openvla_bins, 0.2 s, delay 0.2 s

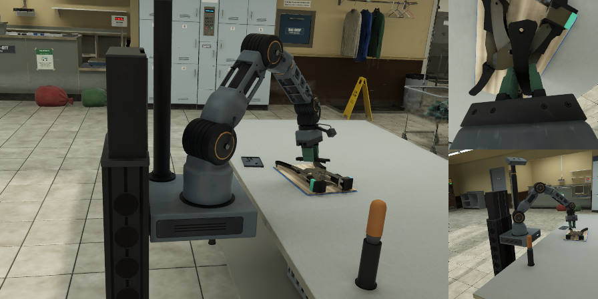R 310 28 1586, 12 98 19, -66 22 -72, 23. Base. Camera 567, 5 -96 -29

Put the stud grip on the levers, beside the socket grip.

111 127 155 126 138 128 0 128 128 128
